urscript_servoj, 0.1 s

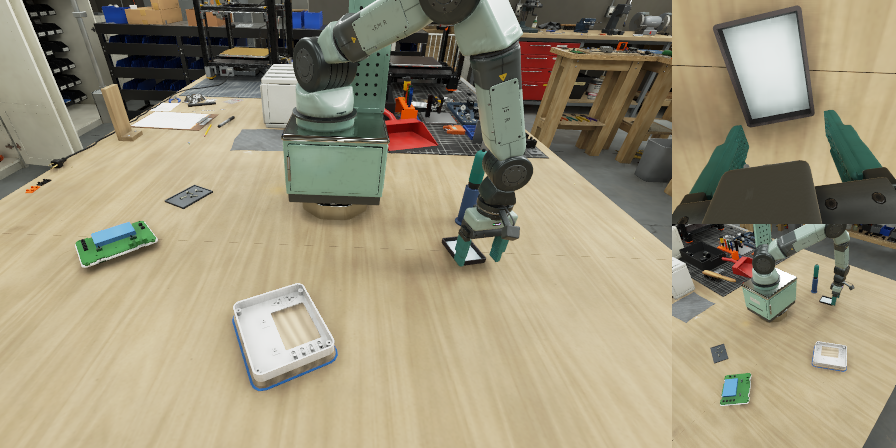R joints -40 58 18 107 -43 21 -102, 266 336 31, -1 1 -100, -22 97 1, 79. Camera 887 24 534, -82 -2 -57, -4 100 2
servoj([-0.6938, 1.0085, 0.3108, 1.8745, -0.7570, 0.3711, -1.7849])
rq_move(42)

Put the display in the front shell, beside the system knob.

servoj([-0.7561, 0.9587, 0.3097, 1.9232, -0.7335, 0.3664, -1.7418])
rq_move(151)
